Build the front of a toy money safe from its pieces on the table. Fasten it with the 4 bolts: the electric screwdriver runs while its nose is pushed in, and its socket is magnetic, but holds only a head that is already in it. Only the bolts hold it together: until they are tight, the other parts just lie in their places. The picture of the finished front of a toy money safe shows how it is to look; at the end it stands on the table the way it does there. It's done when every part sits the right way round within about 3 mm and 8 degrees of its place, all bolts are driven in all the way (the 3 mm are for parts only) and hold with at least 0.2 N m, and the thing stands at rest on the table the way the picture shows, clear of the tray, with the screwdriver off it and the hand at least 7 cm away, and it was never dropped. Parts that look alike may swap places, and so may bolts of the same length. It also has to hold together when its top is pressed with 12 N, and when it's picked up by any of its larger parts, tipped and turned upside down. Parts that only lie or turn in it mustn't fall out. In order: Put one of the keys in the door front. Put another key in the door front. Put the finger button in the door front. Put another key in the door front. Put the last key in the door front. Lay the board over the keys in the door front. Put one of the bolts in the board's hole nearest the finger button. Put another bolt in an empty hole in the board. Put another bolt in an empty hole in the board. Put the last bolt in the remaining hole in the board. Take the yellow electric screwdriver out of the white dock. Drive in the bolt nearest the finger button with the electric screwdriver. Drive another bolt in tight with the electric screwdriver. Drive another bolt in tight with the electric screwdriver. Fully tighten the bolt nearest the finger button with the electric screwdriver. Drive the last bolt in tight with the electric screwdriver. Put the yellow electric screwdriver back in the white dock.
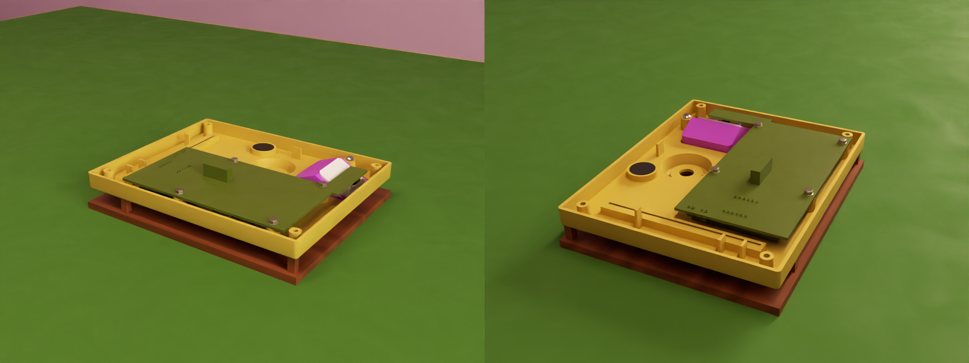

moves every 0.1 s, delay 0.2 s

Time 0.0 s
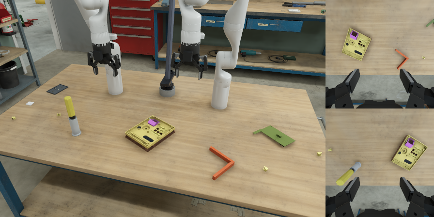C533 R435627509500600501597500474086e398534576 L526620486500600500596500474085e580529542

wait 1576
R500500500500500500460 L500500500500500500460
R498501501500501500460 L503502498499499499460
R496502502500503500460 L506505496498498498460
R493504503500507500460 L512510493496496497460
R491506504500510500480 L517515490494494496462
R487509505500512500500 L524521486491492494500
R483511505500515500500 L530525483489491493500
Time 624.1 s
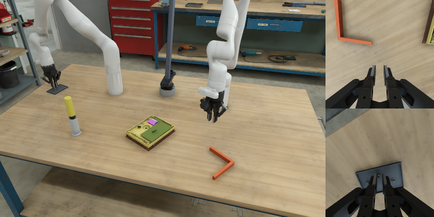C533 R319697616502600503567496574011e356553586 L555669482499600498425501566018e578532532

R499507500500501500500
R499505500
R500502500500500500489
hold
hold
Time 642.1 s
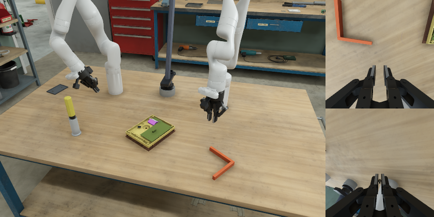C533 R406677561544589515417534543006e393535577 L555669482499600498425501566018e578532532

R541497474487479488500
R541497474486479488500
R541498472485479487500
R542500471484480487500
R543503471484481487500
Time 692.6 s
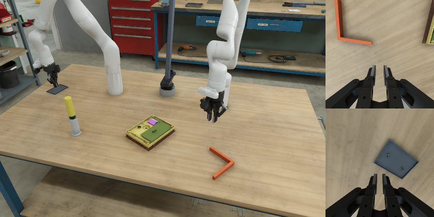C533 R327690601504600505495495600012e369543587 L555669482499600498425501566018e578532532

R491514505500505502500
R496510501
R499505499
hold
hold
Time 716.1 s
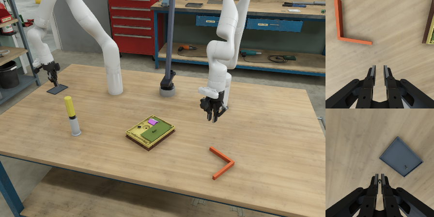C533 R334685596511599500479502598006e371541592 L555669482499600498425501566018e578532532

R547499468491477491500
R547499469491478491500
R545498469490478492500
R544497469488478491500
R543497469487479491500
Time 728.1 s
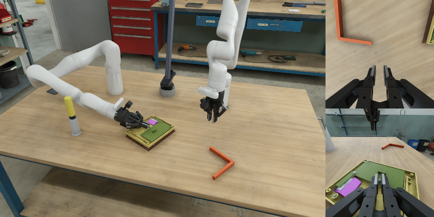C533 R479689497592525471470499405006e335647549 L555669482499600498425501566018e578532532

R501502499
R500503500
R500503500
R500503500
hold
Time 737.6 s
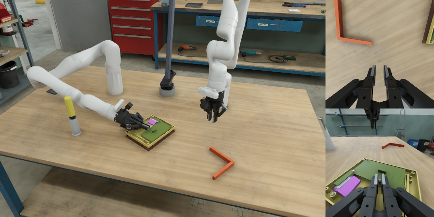C533 R479691497592525471470500405006e335649549 L555669482499600498425501566018e578532532

hold
hold
hold
hold
hold
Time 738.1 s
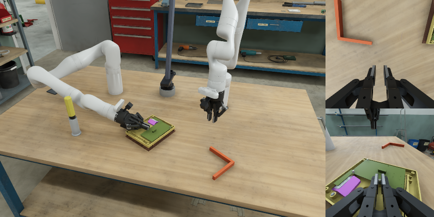C533 R479691497592525471470499405006e335649549 L555669482499600498425501566018e578532532

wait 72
R500500500500500500515
R500500500500500500509
hold
hold
hold
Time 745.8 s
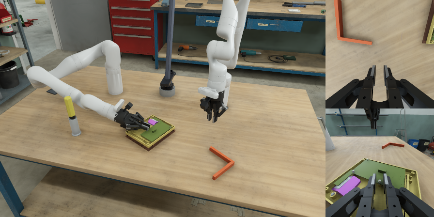C533 R479691497592525471470499405023e335649549 L555669482499600498425501566018e578532532

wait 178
R500498500
R500495500
R499490500
R497485502500500501500
R493480506499500502500
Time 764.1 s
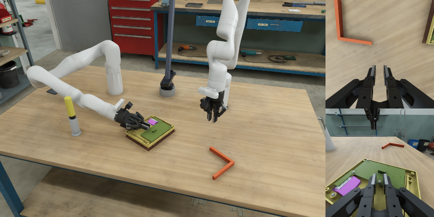C533 R479690497592525471470499405015e335648549 L555669482499600498425501566018e578532532

R488476512498499504500
R481476517498499506500
R474477522497498508500
R469479527497498509496
R463481530497497510500
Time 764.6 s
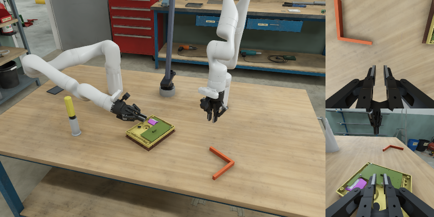C533 R474679502591530471471496404015e331631552 L555669482499600498425501566018e578532532

R460482532496497511500
R458482531496497511500
R460483532497496511500e510432557
R461486532497495511500
R462488534497495511500
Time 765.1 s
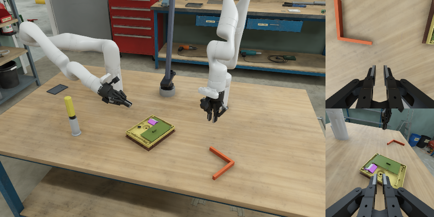C533 R455669518585545472477484404011e328596577 L555669482499600498425501566018e578532532

R461489534497495511500
R460489534497495511500
R459490533498495511500e532462556
R459492532498494511500
R458495533498494511500
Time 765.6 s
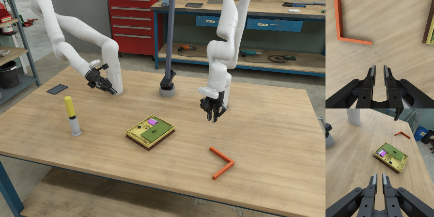C533 R434662536576560475488475404011e339568610 L555669482499600498425501566018e578532532

R458499534498494511500
R458501533498493512500
R458503533499493512500e528488530
R459504535499494511500
R459504535499494511500
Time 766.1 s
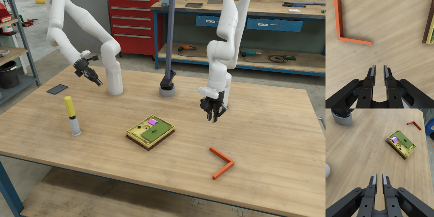C533 R412660554564574479503470405011e356555635 L555669482499600498425501566018e578532532

R458505535499493511500
R458507534500493511500e518497519
R460510533500493511500
R460511532500493512500
R460512533500493511500
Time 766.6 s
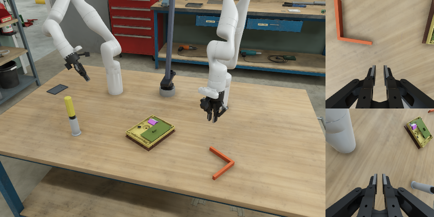C533 R390663573550585483520470407011e369553650 L555669482499600498425501566018e578532532

R458514534501493511500
R458517533501493511500
R458520531501493511500
R459522530501493511500
R459522531502493511500
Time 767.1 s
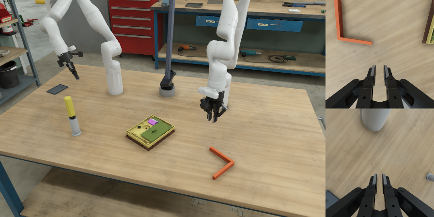C533 R369670591534593488536475410011e374556660 L555669482499600498425501566018e578532532

R460521530502493511500
R461521530502493511500e496521520
R461522532502493510500
R463523530502494509500
R468523526502495509500
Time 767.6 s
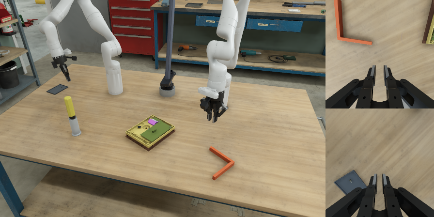C533 R349681607518598493551485416011e373564669 L555669482499600498425501566018e578532532

R474522520501496507500
R481520514501496505500
R488517507501498504500
R493512503
R497508501
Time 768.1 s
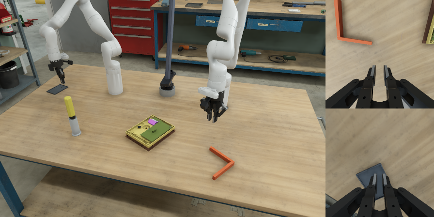C533 R334693620507600496560493420011e370573676 L555669482499600498425501566018e578532532

hold
hold
hold
hold
R500500500500499500500
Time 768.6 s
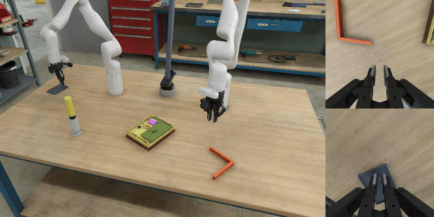C533 R332696621504600497561495421011e369575676 L555669482499600498425501566018e578532532

hold
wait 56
R500500500500500500503
R500502500500501500503
R500504500500501500503
R501506499500501500494
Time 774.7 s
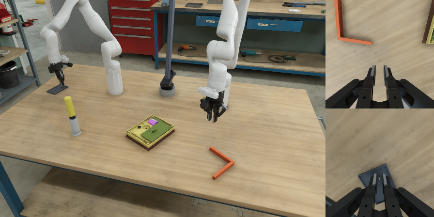C533 R332696621504600497561495421011e369575676 L555669482499600498425501566018e578532532

R500507499
R500506500
hold
hold
R500500500500500500492
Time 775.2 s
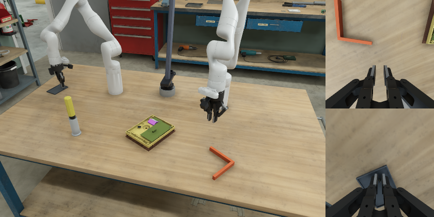C533 R332699621504600497560495420008e367576676 L555669482499600498425501566018e578532532

hold
hold
hold
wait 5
Re500480483
hold
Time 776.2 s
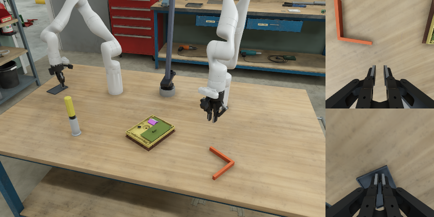C533 R332699621504600497560495420006e367576676 L555669482499600498425501566018e578532532

hold
hold
hold
hold
hold
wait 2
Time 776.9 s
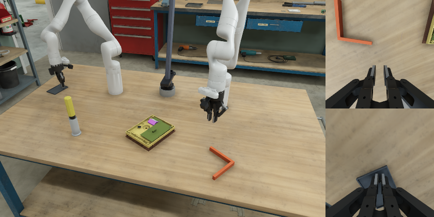C533 R332699621504600497560495420006e367571671 L555669482499600498425501566018e578532532

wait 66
R500498500
R500495500
R502489499
R506484496501500499500
R512480491502500498500
R517477484503499497500
R524476479504499496500
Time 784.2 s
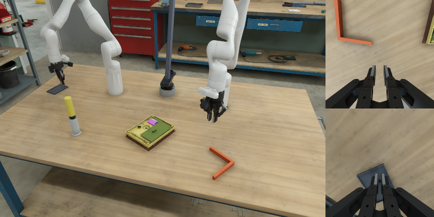C533 R334694620505600498560496420006e369568670 L555669482499600498425501566018e578532532

R530476473505499495500
R536477470505500494500
R539476468505499493500
R540477468506499493500
R540479468506499493500
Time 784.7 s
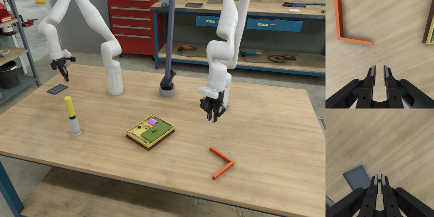C533 R349681606512599507561498420006e371556657 L555669482499600498425501566018e578532532

R540481467506499493500
R542483465506500492500
R541484464506500492500
R540485465506499492500
R540486466506499492500
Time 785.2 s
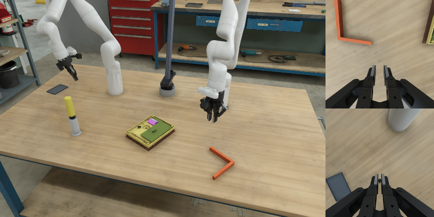C533 R370670589523596518562500421006e369547637 L555669482499600498425501566018e578532532

R542487466506500493500
R542488466506500493500
R541489465506499492500
R540489464506499492500
R541490463506500492500
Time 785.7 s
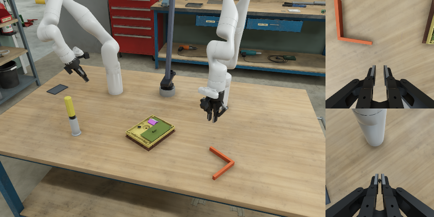C533 R392663571534589529563501422006e362546614 L555669482499600498425501566018e578532532

R541492463505500492500
R541496464506500492500
R542499465506500493500
R542501467506499493500
R542502468505499493500
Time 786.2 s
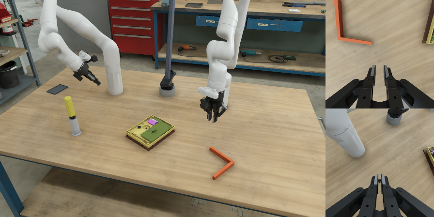C533 R414658551545580539564502423006e355554587 L555669482499600498425501566018e578532532

R542503467505500493500
R542504466506500493500
R542506465506500493500
R541508464505500493500
R541509464505500493500
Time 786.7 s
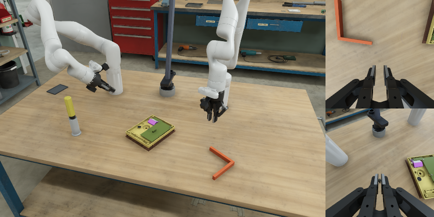C533 R436660533554569549565503424006e355568556 L555669482499600498425501566018e578532532

R540510464506500493500
R539511465506500493500
R539513466505500493500
R541514465505500493500
R541515466505500493500
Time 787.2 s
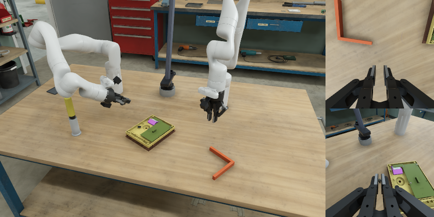C533 R457665514561556556566503425006e365588530 L555669482499600498425501566018e578532532

R539516468505500493500
R538516469506501493500
R538515468506500493500
R535517470505500494500
R531520474504500495500
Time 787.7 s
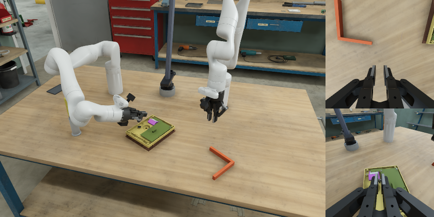C533 R478672496567541561567502425006e383611511 L555669482499600498425501566018e578532532

R525523478503501496500
R519523484502501497500
R512521491501501498500
R506517495
R501512497
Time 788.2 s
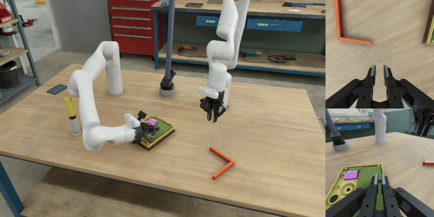C533 R492683484570532564567502426006e405634502 L555669482499600498425501566018e578532532

R499507499500500500500
hold
R499502500
hold
hold
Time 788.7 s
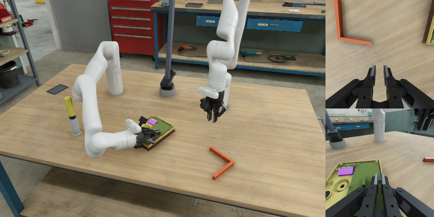C533 R493688483570531564567502426006e409640502 L555669482499600498425501566018e578532532

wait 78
R501500501
hold
R501501501
R500503500
R500504500
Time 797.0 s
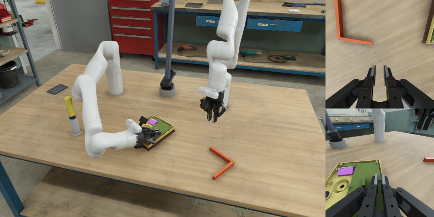C533 R493688483570531564567502426006e409639502 L555669482499600498425501566018e578532532

R500504500
R500502500
hold
hold
hold
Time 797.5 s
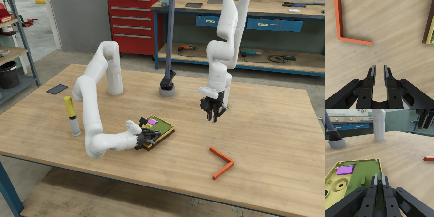C533 R493690483570531564567501426006e409641502 L555669482499600498425501566018e578532532

hold
hold
hold
hold
hold
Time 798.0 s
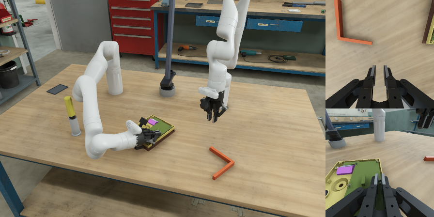C533 R493690483570531564567501426006e409641502 L555669482499600498425501566018e578532532

hold
hold
hold
hold
hold
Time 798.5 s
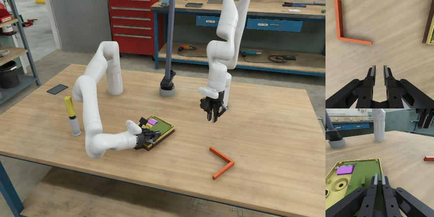C533 R493690483570531564567501426006e409641502 L555669482499600498425501566018e578532532

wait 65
R500500501
hold
hold
R500501500
hold
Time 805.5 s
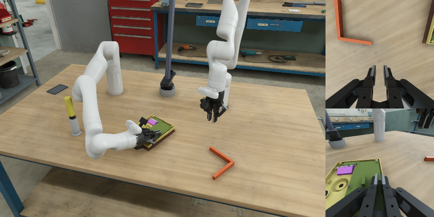C533 R493690484570531564567501426006e409640502 L555669482499600498425501566018e578532532

hold
R500500500
hold
hold
Re504495499
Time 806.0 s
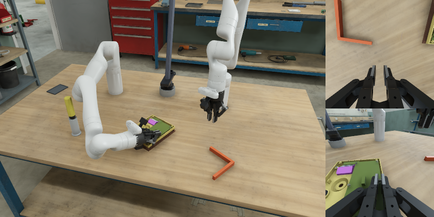C533 R493690484570531564567501426006e409640502 L555669482499600498425501566018e578532532

hold
hold
hold
hold
hold
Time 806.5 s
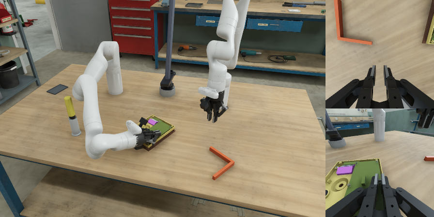C533 R493690484570531564567501426006e410639502 L555669482499600498425501566018e578532532

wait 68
R500501500
hold
R499501500
hold
hold
hold
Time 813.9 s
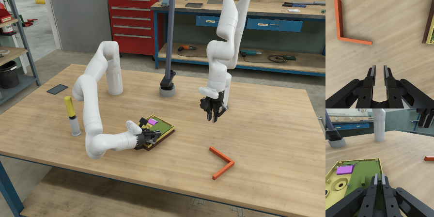C533 R493690484570531564567501426006e410639502 L555669482499600498425501566018e578532532

hold
hold
hold
hold
hold
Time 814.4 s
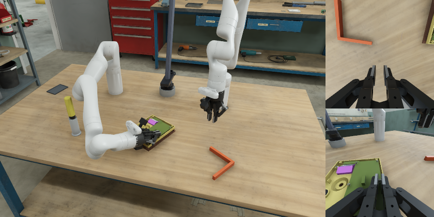C533 R493691484570531564567501426006e410639502 L555669482499600498425501566018e578532532

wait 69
R501501500
hold
hold
hold
hold
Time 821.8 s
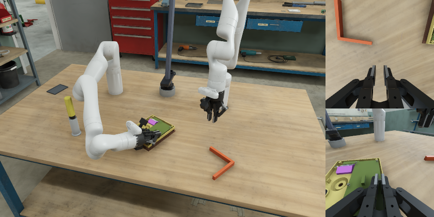C533 R493691484570531564567501426006e410640502 L555669482499600498425501566018e578532532

hold
hold
hold
Re504497499
hold
